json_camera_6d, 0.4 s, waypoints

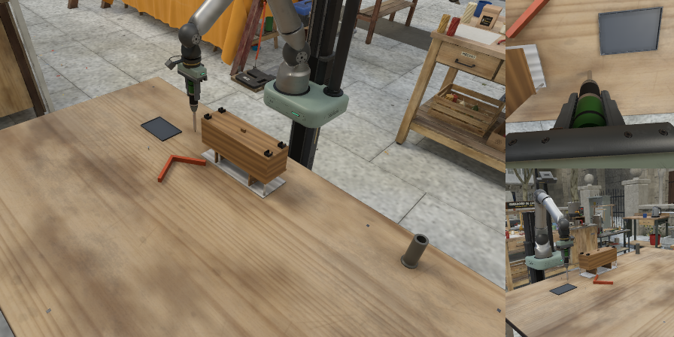R -222 -275 1377, -6 75 65, -73 -48 49, 33. Base. Camera 1620, 6 -76 -65
{"arm": {"position": [-0.222, -0.275, 1.377], "rotation": [-0.686, 0.447, -0.574, -0.725, -0.480, 0.493], "gripper": 0.033}, "base": [0.000, 0.000, 0.000]}

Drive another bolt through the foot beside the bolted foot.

{"arm": {"position": [-0.221, -0.281, 1.372], "rotation": [-0.686, 0.447, -0.574, -0.725, -0.480, 0.493], "gripper": 0.023}, "base": [0.000, 0.000, 0.000]}
